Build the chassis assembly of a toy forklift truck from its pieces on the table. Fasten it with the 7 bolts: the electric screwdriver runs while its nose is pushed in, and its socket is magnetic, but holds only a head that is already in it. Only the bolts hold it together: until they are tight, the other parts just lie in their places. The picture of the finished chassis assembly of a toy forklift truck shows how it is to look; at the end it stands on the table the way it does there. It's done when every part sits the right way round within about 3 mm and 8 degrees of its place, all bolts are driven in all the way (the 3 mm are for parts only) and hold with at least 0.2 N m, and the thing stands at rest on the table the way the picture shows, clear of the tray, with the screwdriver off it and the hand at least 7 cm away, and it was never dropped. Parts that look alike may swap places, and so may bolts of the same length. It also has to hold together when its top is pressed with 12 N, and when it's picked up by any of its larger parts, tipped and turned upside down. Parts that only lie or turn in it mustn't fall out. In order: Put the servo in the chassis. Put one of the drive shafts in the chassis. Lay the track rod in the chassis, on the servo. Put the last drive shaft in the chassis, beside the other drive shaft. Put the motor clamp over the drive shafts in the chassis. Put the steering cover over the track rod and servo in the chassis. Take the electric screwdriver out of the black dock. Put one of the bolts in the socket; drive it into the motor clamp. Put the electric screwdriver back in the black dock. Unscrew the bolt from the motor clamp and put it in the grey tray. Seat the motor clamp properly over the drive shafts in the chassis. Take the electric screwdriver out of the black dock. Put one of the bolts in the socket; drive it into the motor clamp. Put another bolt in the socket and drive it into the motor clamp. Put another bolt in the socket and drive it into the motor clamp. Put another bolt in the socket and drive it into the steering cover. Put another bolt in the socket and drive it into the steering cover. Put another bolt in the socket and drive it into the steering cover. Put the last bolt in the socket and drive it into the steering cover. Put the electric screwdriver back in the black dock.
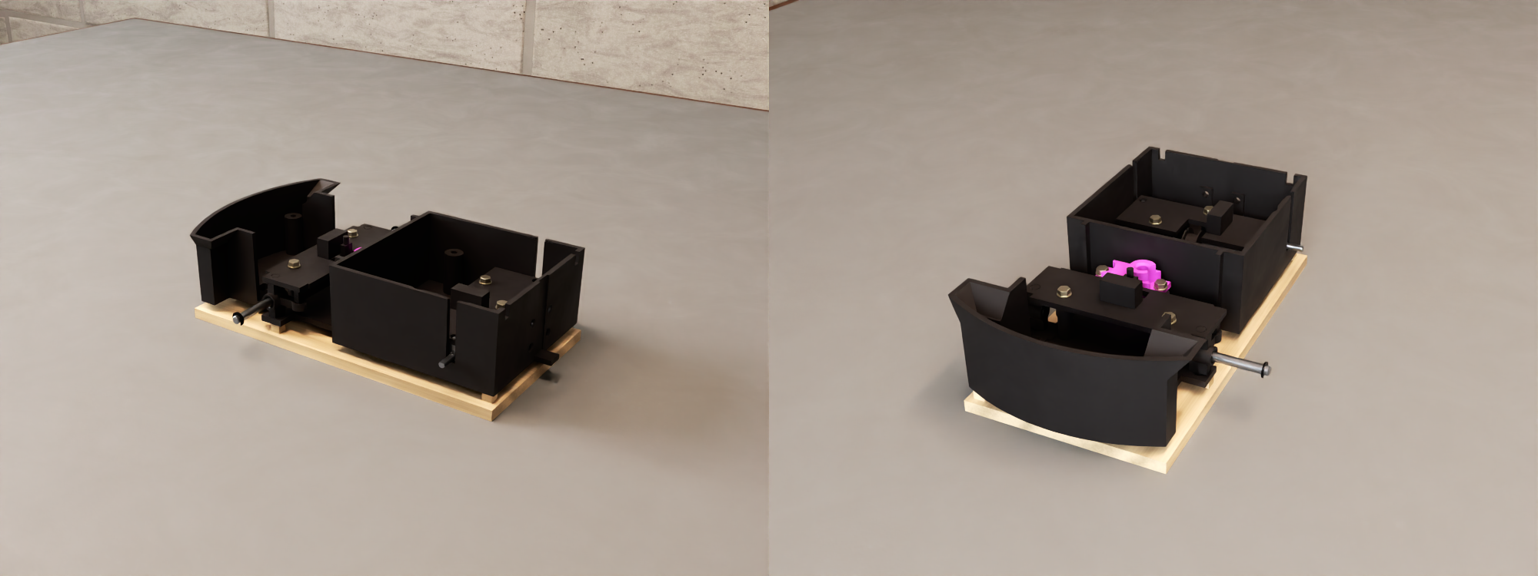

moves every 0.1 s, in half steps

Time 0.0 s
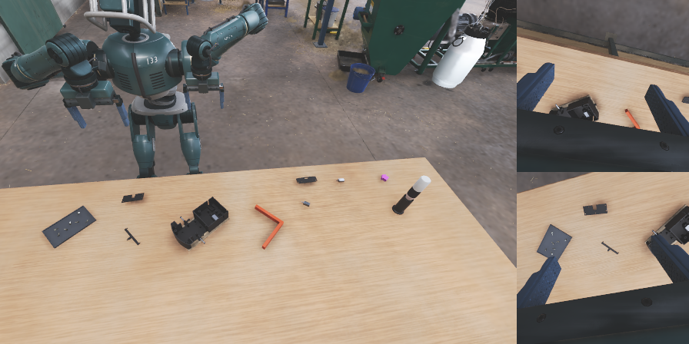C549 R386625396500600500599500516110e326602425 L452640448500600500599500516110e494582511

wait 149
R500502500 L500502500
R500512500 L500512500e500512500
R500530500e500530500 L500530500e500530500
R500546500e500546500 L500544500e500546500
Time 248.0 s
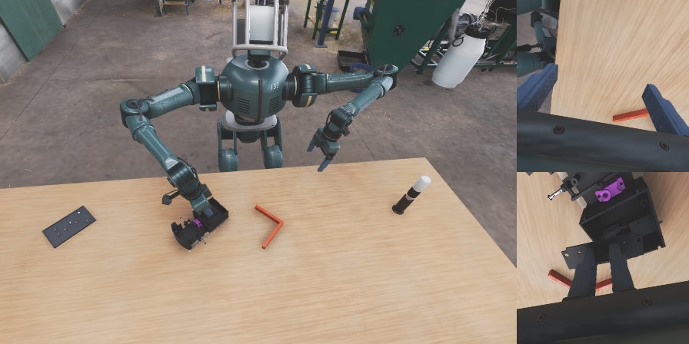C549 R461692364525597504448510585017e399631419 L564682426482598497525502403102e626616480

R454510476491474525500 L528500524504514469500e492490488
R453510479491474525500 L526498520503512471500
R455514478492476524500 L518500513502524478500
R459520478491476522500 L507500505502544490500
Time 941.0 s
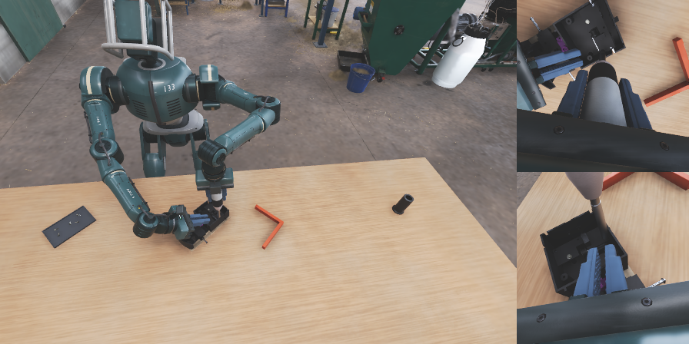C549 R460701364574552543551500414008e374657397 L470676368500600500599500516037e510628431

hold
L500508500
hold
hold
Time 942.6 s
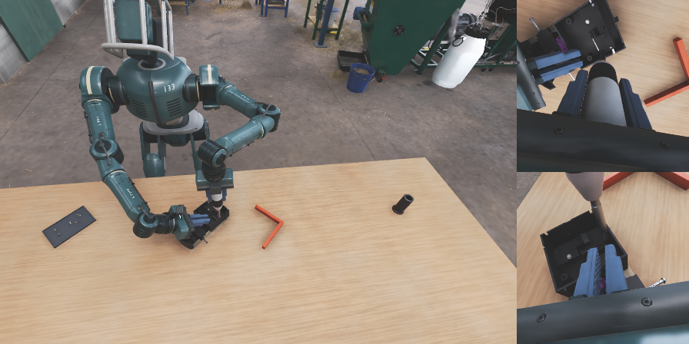C549 R460701364574552543551500414008e374657397 L470676368500600500599500516037e510635430

L500508500
hold
hold
hold
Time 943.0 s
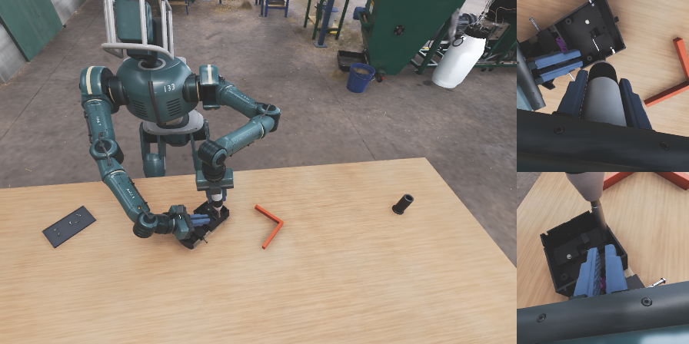C549 R460701364574552543551500414008e374657397 L470676368500600500599500516037e510635430

L500508500
hold
L500508500
hold
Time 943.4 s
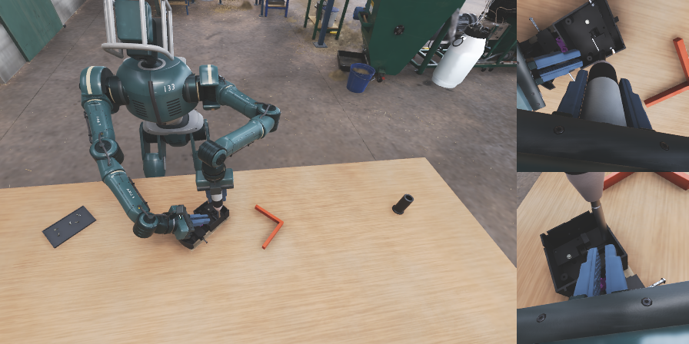C549 R460701364574552543551500414008e374657397 L470676368500600500599500516037e510635430

hold
L500508500
hold
L500508500
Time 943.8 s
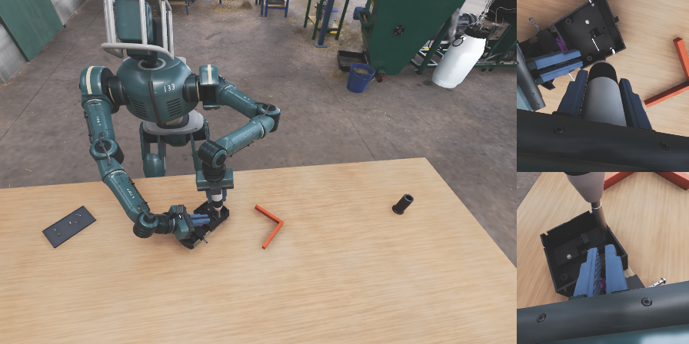C549 R460701364574552543551500414008e374657397 L470676368500600500599500516037e510635430

hold
hold
L500508500
hold
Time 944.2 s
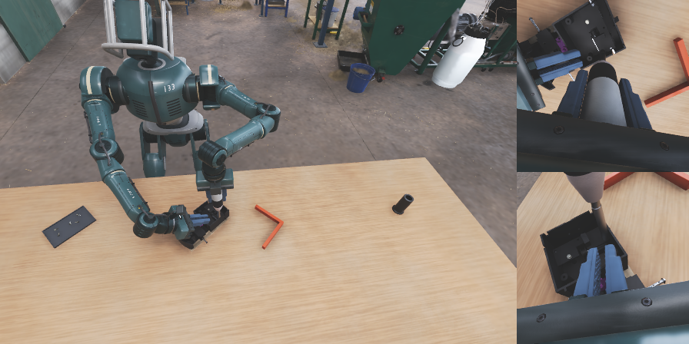C549 R460701364574552543551500414008e374657397 L470676368500600500599500516037e510636430

L500508500
hold
L500510500500502500500
hold
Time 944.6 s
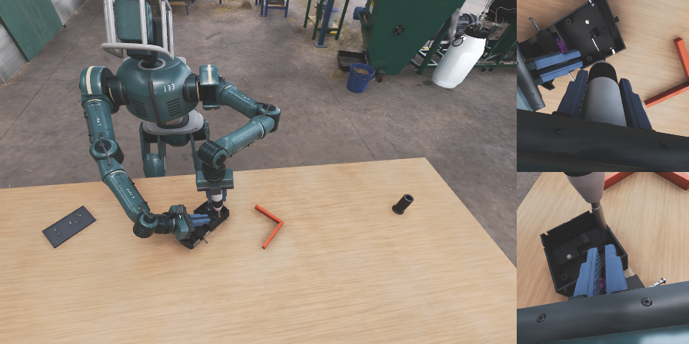C549 R460701364574552543551500414008e374657397 L470677368500600500599500516037e510636430

hold
hold
hold
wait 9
L500506500
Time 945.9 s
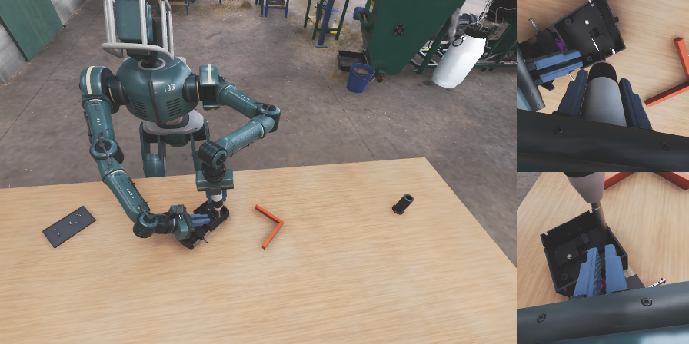C549 R460701364574552543551500414008e374657397 L470677368500600500599500516037e510636430

L500502500
L500498500
L500496500
L500492500
